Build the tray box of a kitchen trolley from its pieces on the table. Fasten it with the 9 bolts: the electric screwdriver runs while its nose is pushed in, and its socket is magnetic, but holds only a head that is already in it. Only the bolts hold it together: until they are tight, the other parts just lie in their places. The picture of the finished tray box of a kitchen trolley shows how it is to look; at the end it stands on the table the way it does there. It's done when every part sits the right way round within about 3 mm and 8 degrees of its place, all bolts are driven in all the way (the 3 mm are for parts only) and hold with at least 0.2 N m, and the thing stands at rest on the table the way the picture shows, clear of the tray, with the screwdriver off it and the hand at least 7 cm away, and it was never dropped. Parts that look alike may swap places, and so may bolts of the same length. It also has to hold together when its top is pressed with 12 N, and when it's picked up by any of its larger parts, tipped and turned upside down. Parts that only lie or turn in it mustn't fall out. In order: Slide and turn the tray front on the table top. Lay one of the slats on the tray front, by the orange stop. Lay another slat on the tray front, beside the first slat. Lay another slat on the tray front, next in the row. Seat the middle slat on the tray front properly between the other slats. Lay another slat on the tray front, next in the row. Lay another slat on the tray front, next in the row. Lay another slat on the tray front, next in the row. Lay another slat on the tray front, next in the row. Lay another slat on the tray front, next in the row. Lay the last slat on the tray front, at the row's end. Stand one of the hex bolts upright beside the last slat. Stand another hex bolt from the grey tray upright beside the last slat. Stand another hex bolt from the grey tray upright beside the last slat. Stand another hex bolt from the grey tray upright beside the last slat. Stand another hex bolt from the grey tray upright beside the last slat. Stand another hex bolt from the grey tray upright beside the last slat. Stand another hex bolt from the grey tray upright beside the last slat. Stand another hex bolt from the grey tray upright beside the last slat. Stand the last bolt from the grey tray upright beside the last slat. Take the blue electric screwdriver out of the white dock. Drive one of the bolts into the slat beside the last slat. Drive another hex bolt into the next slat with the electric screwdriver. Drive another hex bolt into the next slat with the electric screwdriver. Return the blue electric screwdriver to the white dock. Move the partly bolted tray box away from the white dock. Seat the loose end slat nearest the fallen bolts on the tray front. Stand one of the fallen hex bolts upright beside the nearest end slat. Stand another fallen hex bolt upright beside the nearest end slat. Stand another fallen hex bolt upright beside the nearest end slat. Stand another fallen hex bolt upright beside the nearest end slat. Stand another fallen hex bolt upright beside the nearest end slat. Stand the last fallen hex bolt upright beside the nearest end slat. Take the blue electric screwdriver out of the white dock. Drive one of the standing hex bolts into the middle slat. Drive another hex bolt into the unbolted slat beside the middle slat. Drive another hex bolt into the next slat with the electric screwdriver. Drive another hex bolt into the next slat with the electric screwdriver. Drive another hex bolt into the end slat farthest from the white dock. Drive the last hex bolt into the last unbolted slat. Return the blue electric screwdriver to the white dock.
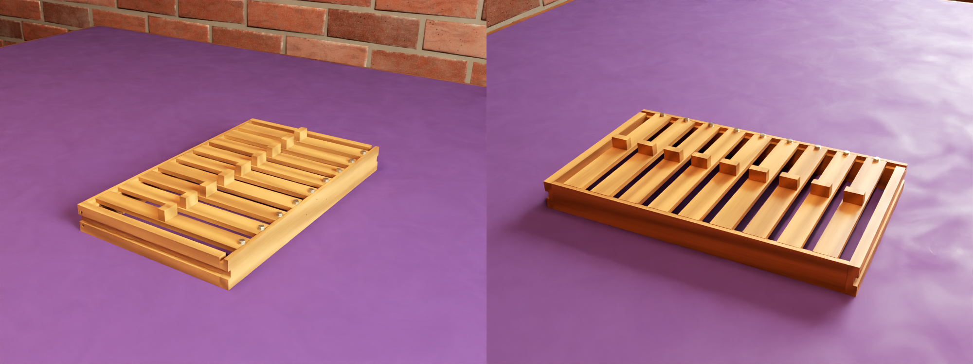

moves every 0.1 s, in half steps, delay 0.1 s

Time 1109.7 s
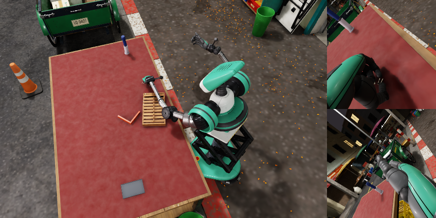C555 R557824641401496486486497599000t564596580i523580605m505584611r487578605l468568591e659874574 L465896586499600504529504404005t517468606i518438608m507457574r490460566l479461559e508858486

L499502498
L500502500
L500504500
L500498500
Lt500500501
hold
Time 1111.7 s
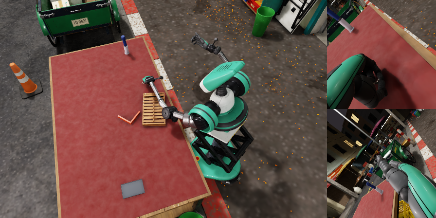C555 R557824641401496486486497599000t564596580i523580605m505584611r487578605l468568591e659874574 L465896586499600504529504404000t517461606i519448608m507457574r490460566l479461559e508859486

hold
Li500501500m500500498l500500498
Lr500500499l500500499
hold
hold
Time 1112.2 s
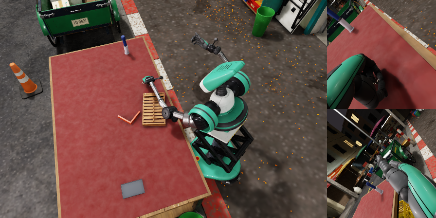C555 R557824641401496486486497599000t564596580i523580605m505584611r487578605l468568591e659874574 L465897586499600504529504404000t517462606i519449608m507457571r490460563l479461557e508859486

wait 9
Le519510512
hold
L502502499
L500500500
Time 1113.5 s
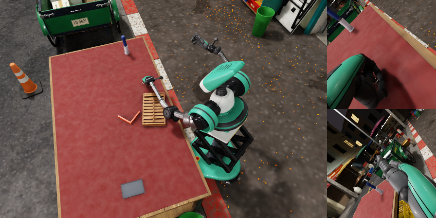C555 R557824641401496486486497599000t564596580i523580605m505584611r487578605l468568591e659874574 L465897586500600504529504405000t517462606i519449608m507457571r490460563l479461557e511860488

L500496500
L500492500
L501486502
L501480502
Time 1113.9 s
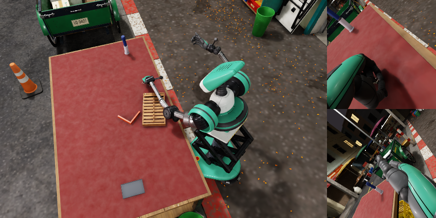C555 R557824641401496486486497599000t564596580i523580605m505584611r487578605l468568591e659874574 L465896586499600504529504404000t517462606i519449608m507457571r490460563l479461557e511860488

L500470500
L500458500
L500442500i500502499
L500432500
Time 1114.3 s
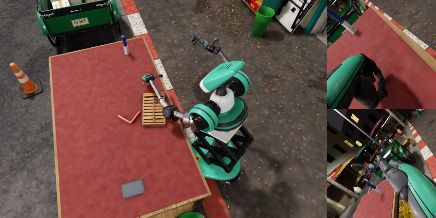C555 R557824641401496486486497599000t564596580i523580605m505584611r487578605l468568591e659874574 L465890586499600504529504404000t517462606i519449608m507457571r490460563l479461557e510858488

L502428499
L502436499
L500454500
L500474500
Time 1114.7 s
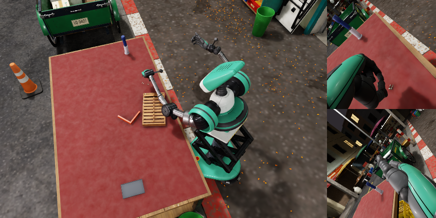C555 R557824641401496486486497599000t564596580i523580605m505584611r487578605l468568591e659874574 L465875586499600504529504404000t517462606i519449608m507457571r490460563l479461557e508853489

L500488500
hold
hold
hold
